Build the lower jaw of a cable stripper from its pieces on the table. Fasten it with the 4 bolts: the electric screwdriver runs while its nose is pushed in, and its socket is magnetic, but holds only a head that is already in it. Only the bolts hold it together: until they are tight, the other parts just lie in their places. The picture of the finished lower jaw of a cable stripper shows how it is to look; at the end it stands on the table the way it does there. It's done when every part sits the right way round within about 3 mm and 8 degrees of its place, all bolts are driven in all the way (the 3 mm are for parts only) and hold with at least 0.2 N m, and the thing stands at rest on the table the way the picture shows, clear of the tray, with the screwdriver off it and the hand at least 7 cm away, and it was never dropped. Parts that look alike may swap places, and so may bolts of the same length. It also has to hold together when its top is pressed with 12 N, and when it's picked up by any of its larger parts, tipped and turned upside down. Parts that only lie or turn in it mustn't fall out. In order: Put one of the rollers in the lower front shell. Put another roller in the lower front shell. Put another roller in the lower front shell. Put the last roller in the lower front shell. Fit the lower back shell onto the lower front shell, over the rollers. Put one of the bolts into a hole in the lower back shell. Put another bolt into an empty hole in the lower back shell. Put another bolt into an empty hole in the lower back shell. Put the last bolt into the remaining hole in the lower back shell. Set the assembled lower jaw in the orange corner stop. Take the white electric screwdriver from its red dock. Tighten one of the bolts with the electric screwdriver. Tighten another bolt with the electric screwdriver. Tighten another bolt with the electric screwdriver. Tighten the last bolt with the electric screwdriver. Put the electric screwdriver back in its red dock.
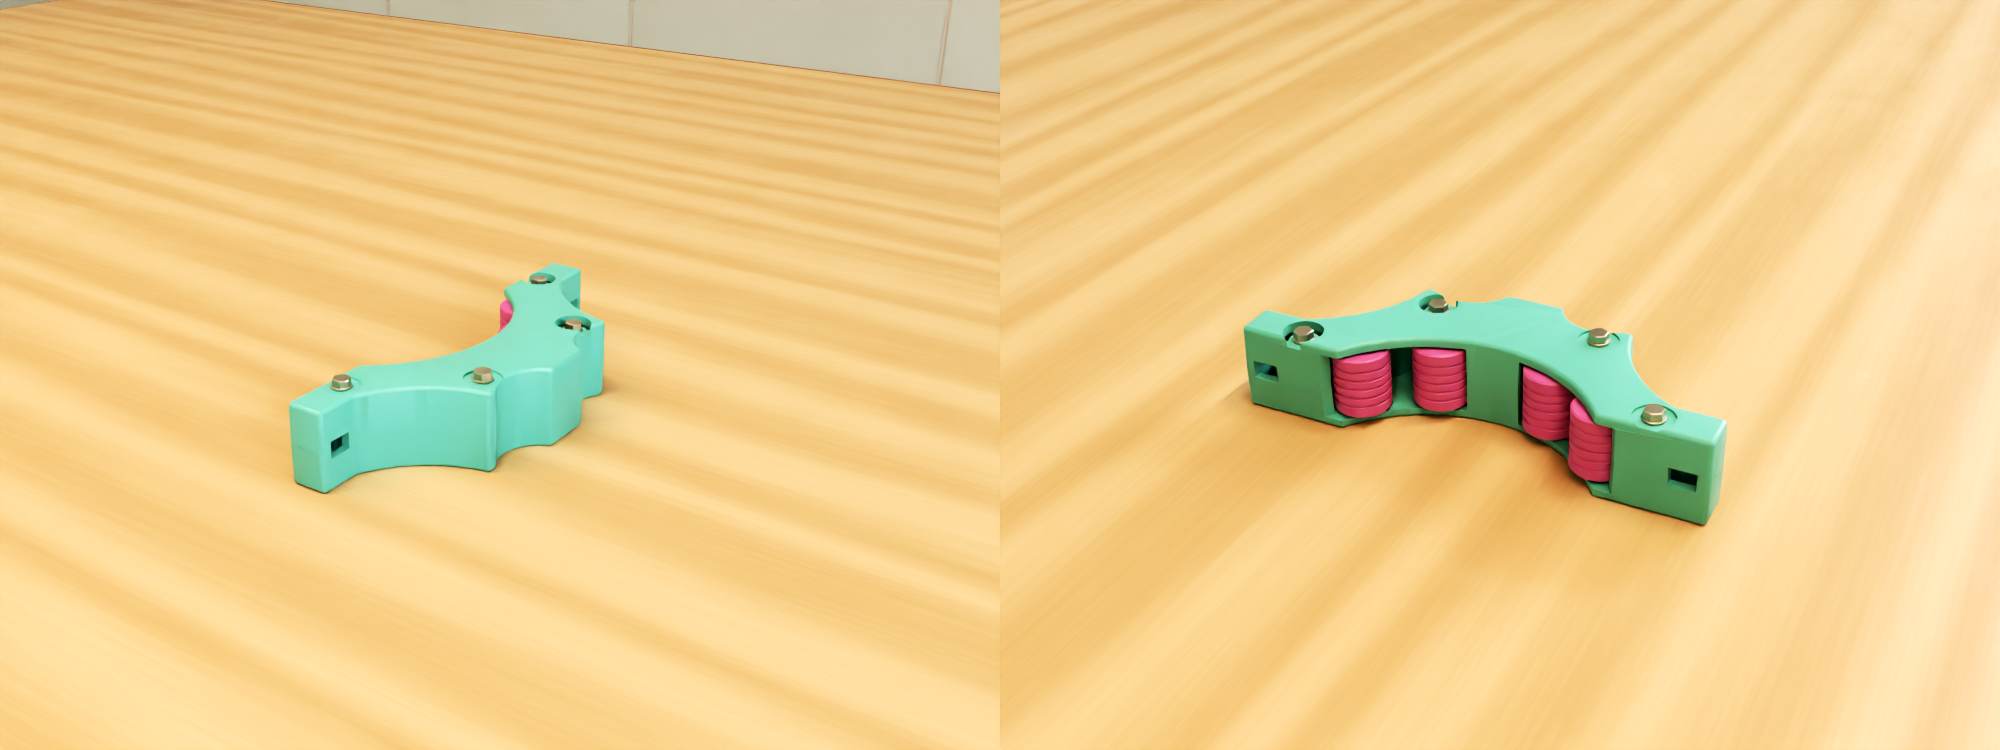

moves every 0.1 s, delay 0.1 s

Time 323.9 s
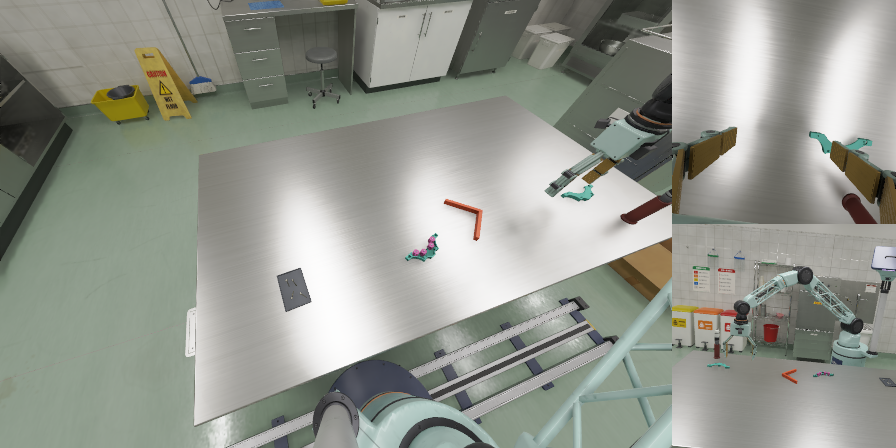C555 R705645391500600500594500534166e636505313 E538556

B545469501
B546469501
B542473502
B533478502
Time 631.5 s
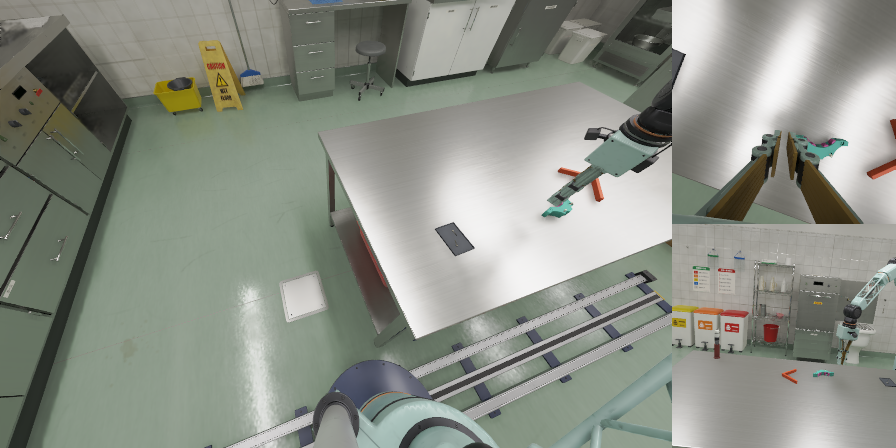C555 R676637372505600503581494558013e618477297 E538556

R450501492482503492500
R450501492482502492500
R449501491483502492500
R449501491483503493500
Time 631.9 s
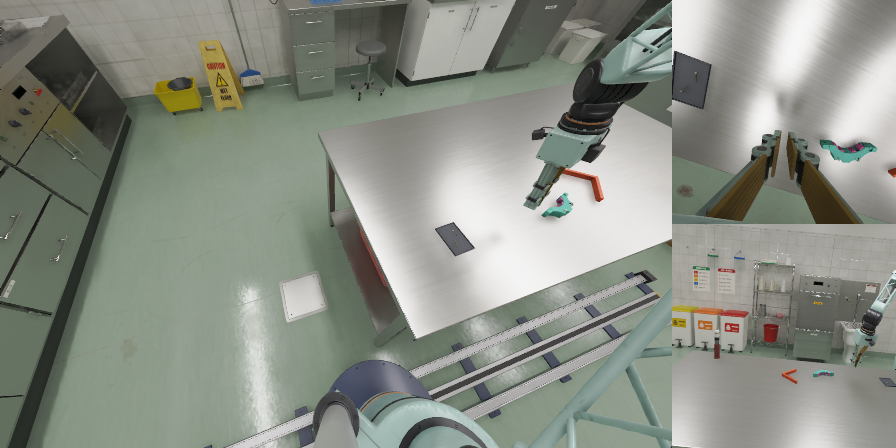C555 R655637368517597481583497556013e601475306 E538556

R449501492483503493500
R449503492483503493500
R449503492483503492500
R449503492483504492500
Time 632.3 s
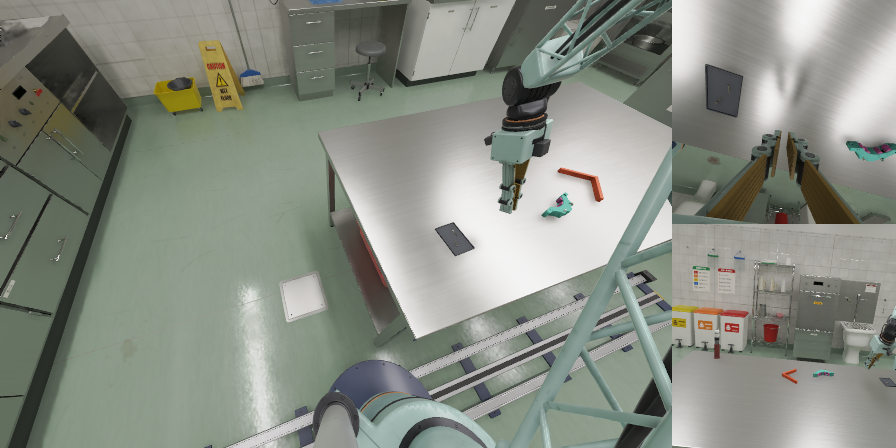C555 R636638365525589462584499554013e586479318 E538556

R450505492483504493500
R450507492483503493500
R452511492483503493500
R457514492485504493500
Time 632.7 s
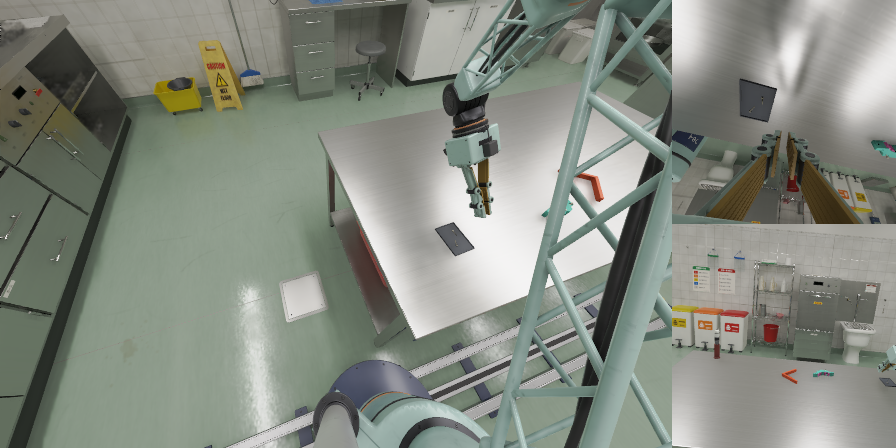C555 R612640361534573441587500550013e570488331 E538556

R468518494487503494500
R479521495489503496500
R489521498492503498500
R496518498495502499500
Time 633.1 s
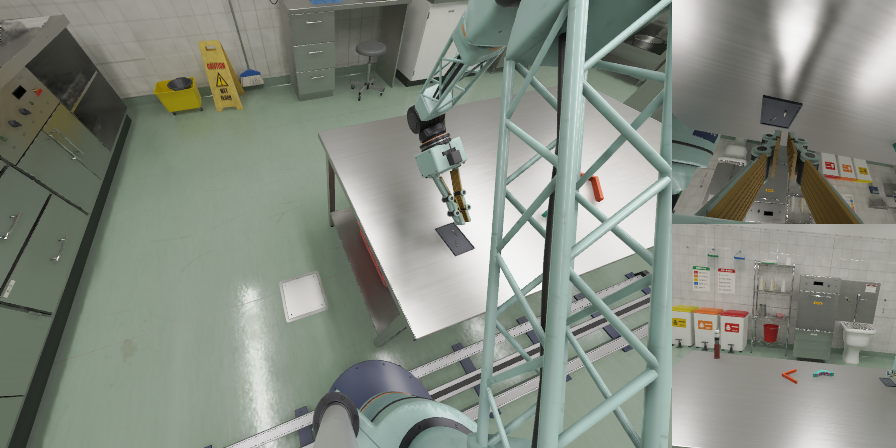C555 R600646359538560430588500547013e560503344 E538556

R499511499
hold
R500501500
R500500500
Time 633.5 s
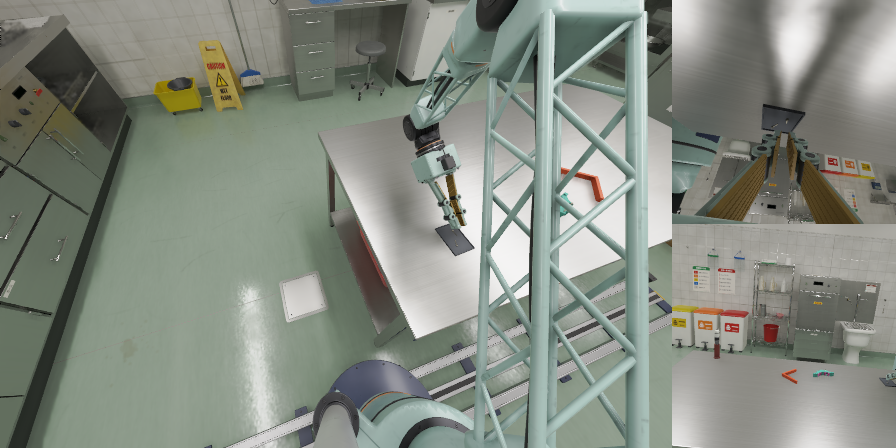C555 R599652358537557426589501546013e560510349 E538556

hold
hold
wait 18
R500501500
R501503500
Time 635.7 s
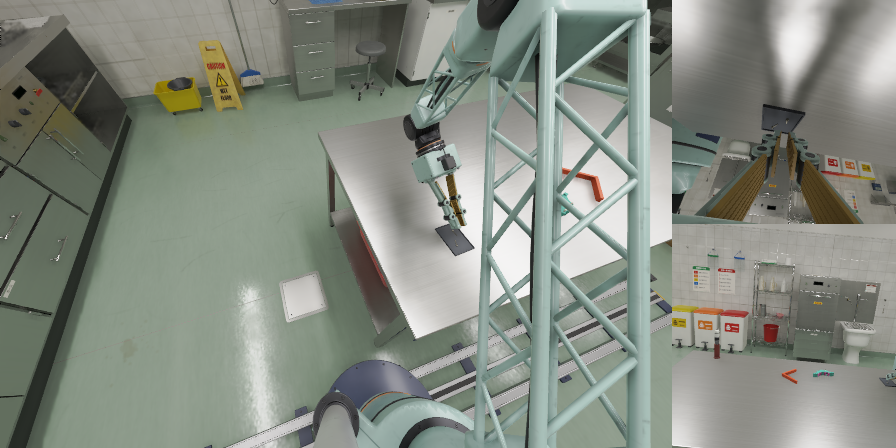C555 R599652358537557426589501546013e560510349 E538556

R501507500
R501510500
R500511500
R500510499
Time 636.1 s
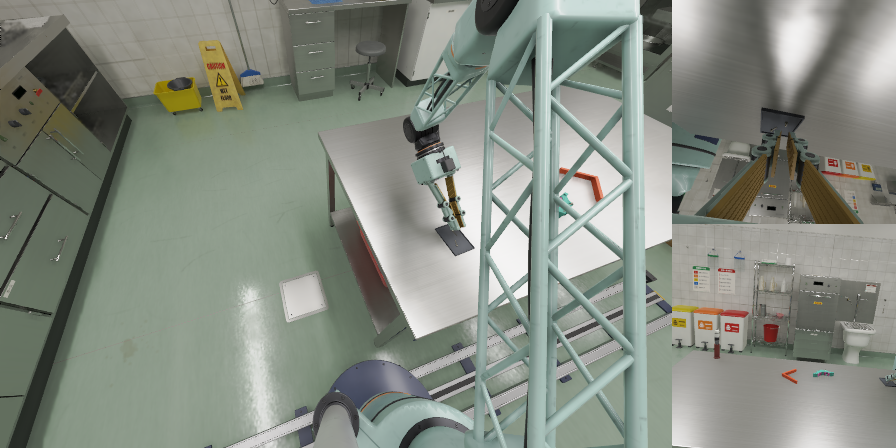C555 R599654358537557426589501545013e561511350 E538556

R500508499
R501505500
R500503500
R500502500
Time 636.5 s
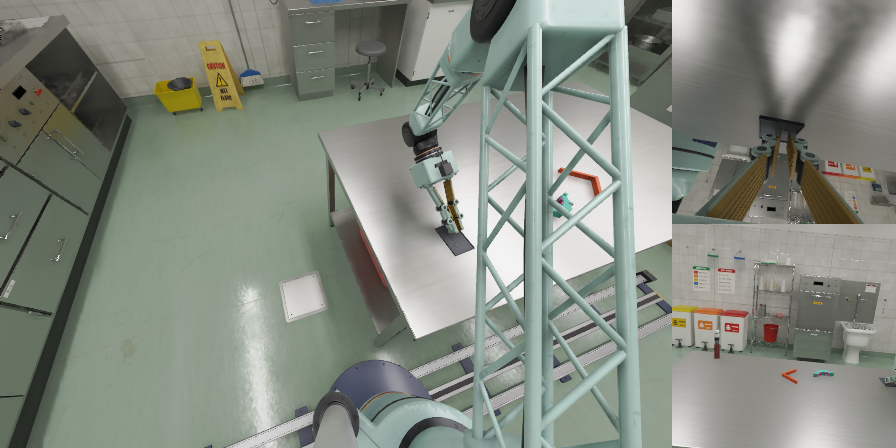C555 R599658358537557426589501546013e561514351 E538556

hold
R500502500
R500502500
hold
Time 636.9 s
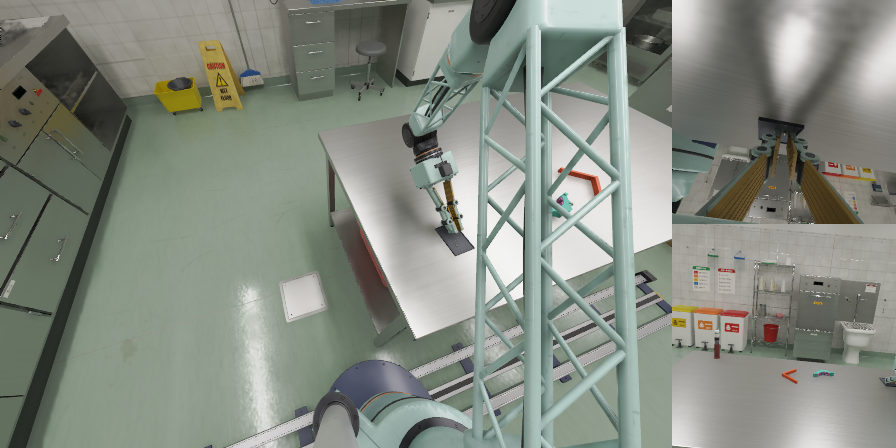C555 R600659358537557426589501546013e561514352 E538556

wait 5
R501500500
R501499499
R500500499
R500501500
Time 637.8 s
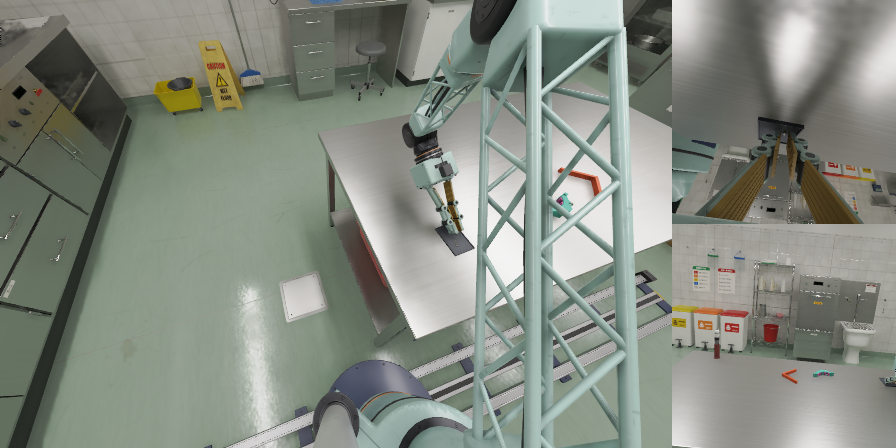C555 R600658358537557426589501546013e561514352 E538556

hold
R500501500500500500493
R500501500500500500493
R500501500500500500493
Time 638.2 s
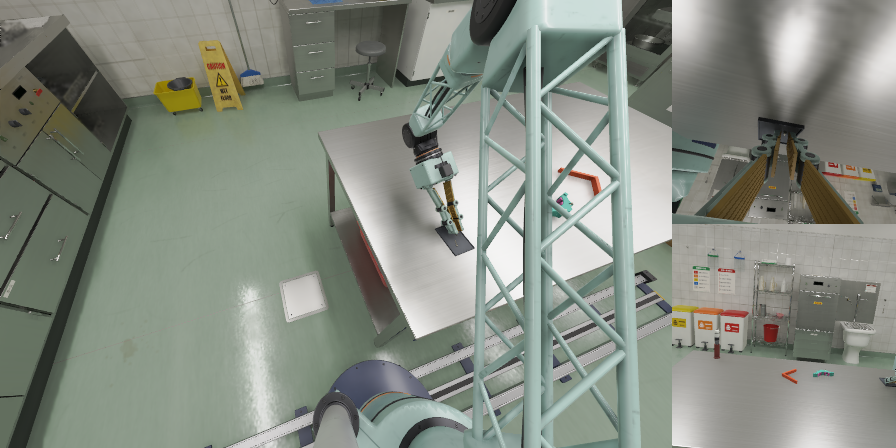C555 R600659358537557426589501546012e561514352 E538556

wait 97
R500500500
R500497500
R500492500
R500486500
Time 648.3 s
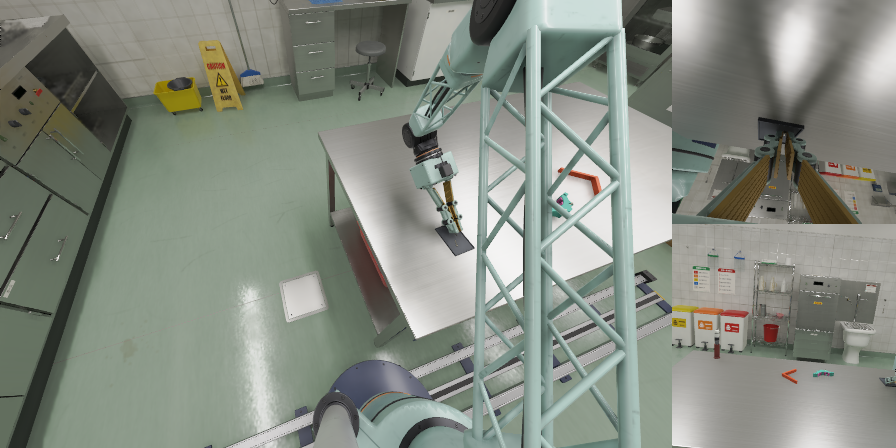C555 R600658358537557426589501546006e561514351 E538556

R500482500
R500481500
R500482500500501500500
R500486500
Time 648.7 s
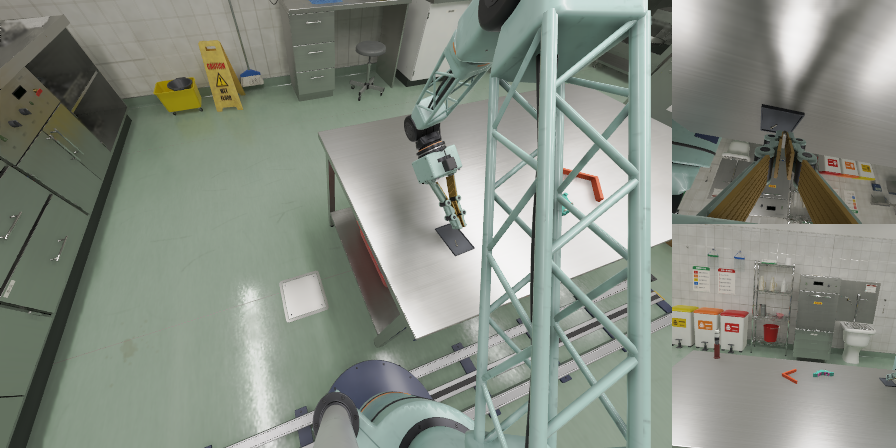C555 R600651358537557427589501546006e561509348 E538556

R500490500
R500495500
hold
hold
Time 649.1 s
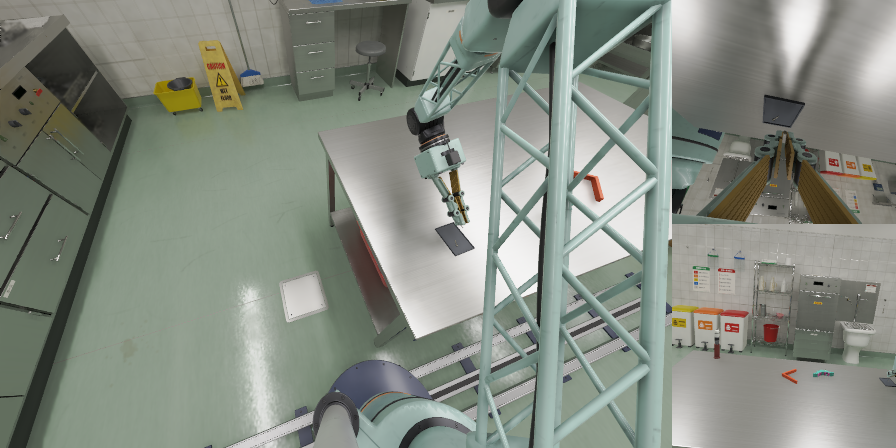C555 R600647358536557427589501545006e561506346 E538556

hold
hold
hold
B502499502
B505497505
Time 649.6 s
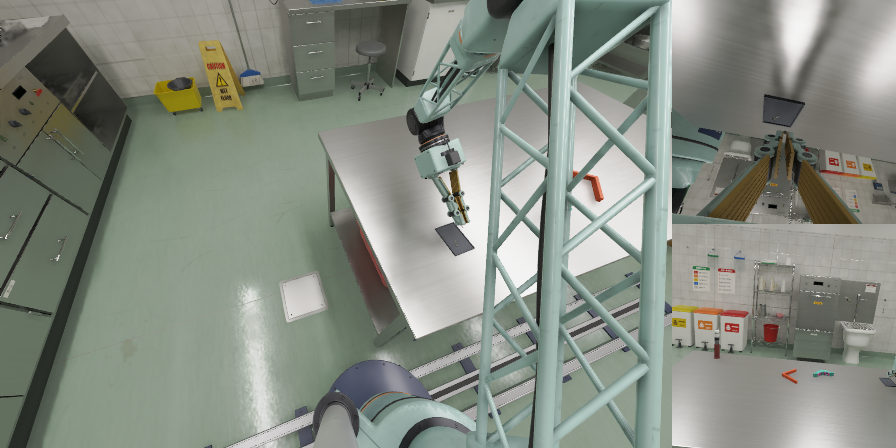C555 R600647358536557426589501545006e561506347 E538556

B507494507
B510493509
B513492512
R500500501 B515489515
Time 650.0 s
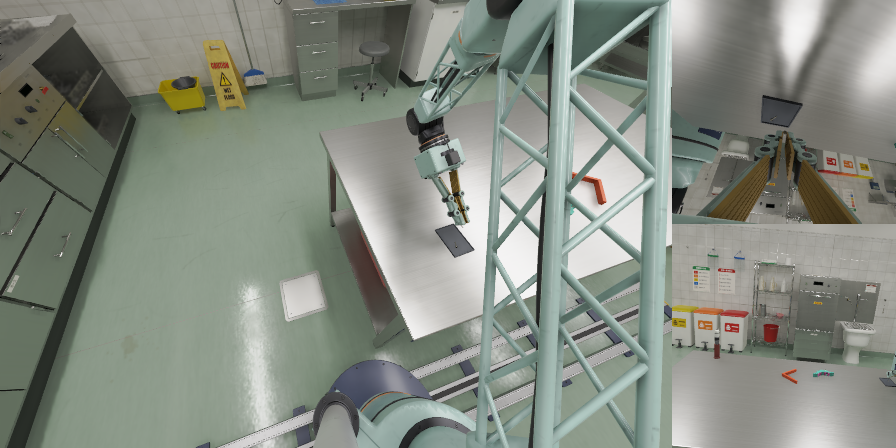C555 R600647358536557426589501545006e561506347 E538556

B517487517
B520486519
B523484522
B525481524
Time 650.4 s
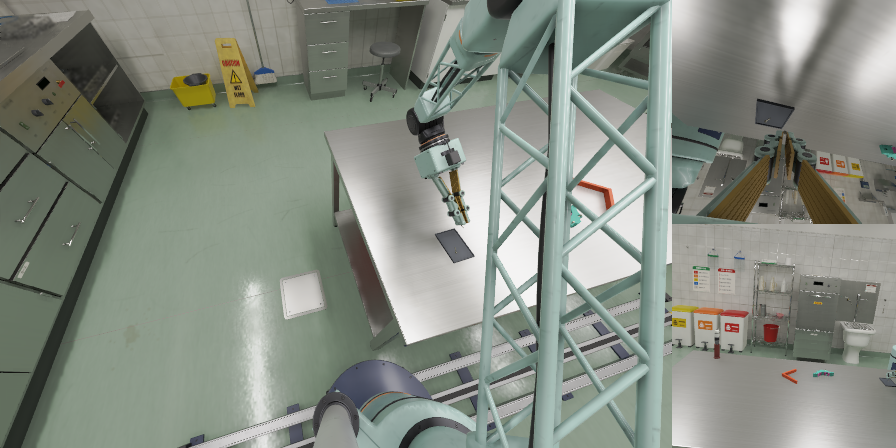C555 R600646358536557426589501545006e561506347 E538556

B527478526
B529475528
B531473530
B533471532
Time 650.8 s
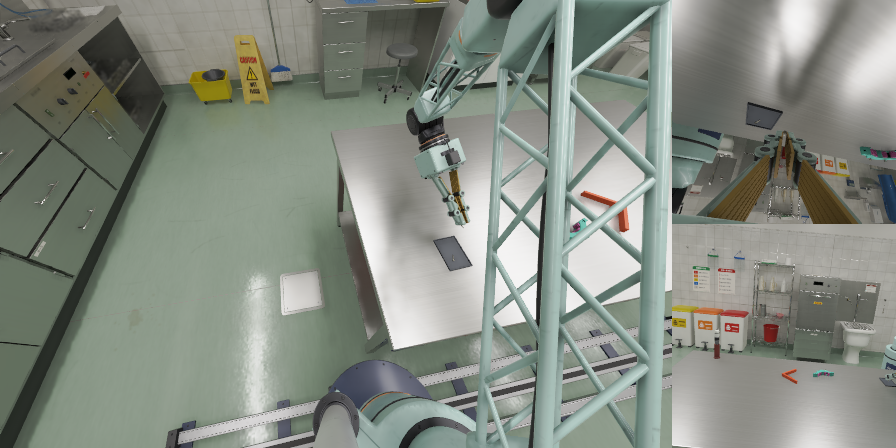C555 R600646358536557426589501545006e561506346 E538556

B535467534
B536464535
B537461537
B538458539
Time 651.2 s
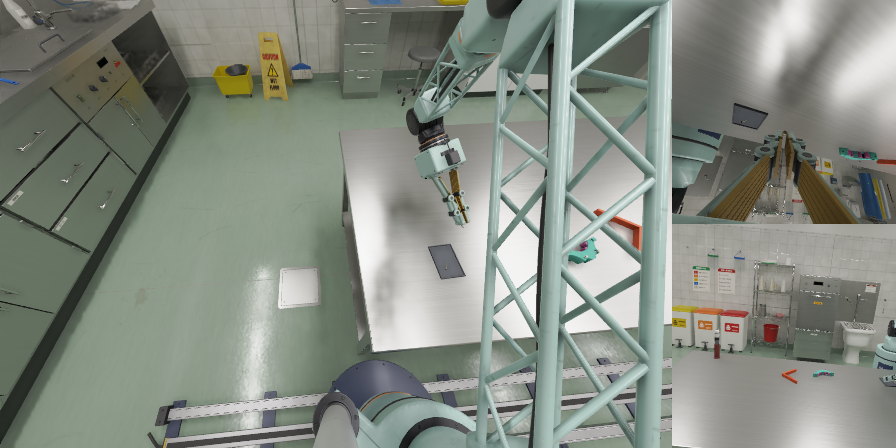C555 R600646358536557426589501545006e561506347 E538556

R500500500 B539455540
B539451541
B538448543
B538446544
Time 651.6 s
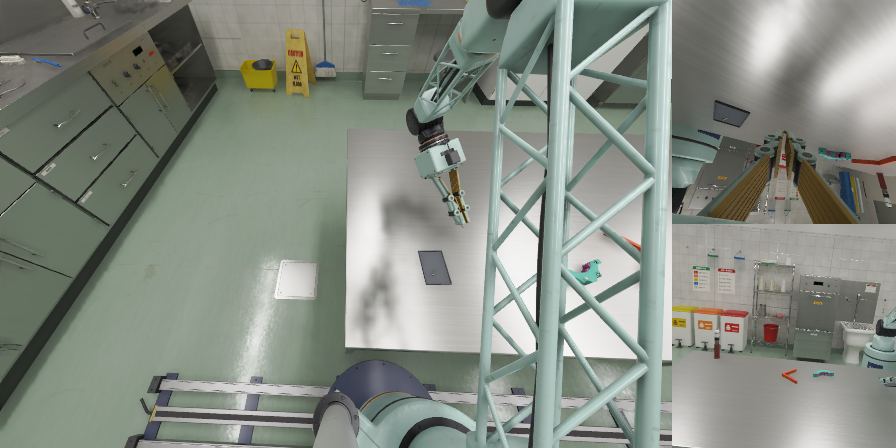C555 R600646358536557426589501545006e561506347 E538556

B538443545
B537439546
B536437546
B534435547
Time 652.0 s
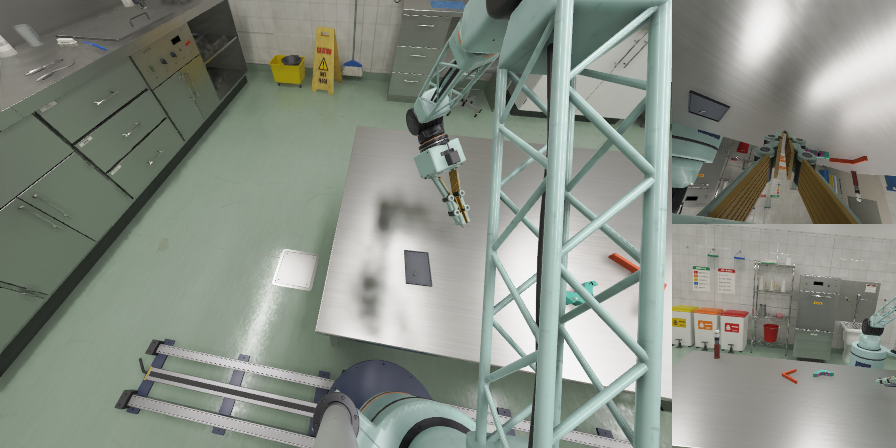C555 R600646358536557426589501545006e562506346 E538556

B532432547
B530430548
B527430547
B525429548
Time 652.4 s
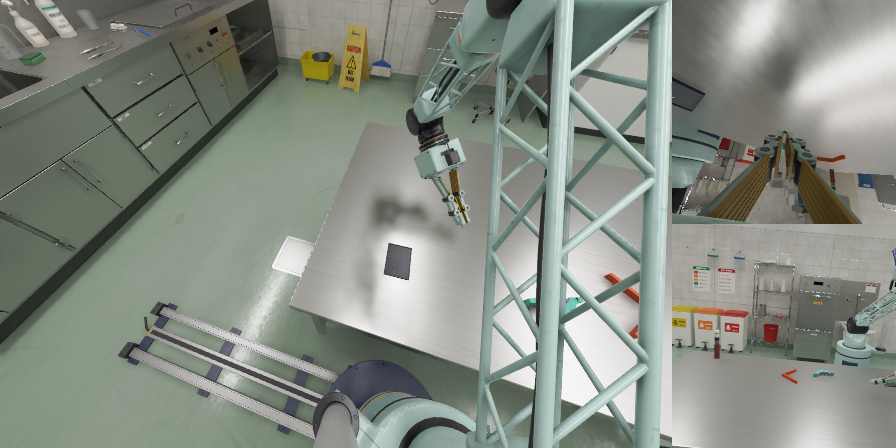C555 R600647358536557426589501545006e560506346 E538556

B522428548
B519427548
B517428547
B514428547
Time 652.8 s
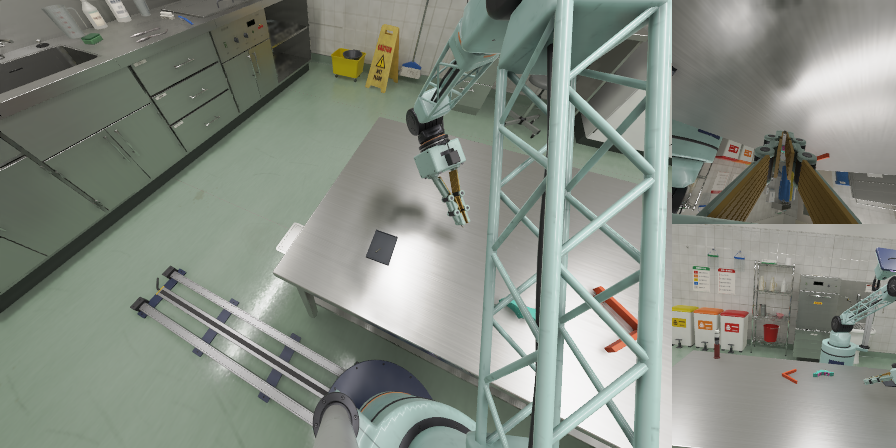C555 R600646358536557426589501545006e561506347 E538556

B511429546
B509430545
B506432544
B503435543
